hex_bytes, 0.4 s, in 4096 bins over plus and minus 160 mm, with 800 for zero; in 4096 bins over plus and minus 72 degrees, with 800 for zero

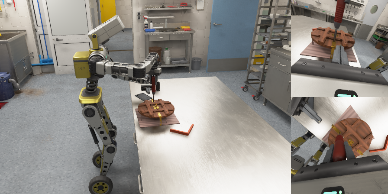R 53 681 1727, 0 100 0, 92 0 -40, 31. L 16 813 1841, 12 10 -99, -99 0 -12, 2. Base. Camera 926, -1 42 91, 100 1 0

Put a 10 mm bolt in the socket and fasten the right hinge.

8067ED790800800800FFF800800800800800800FFF800800800
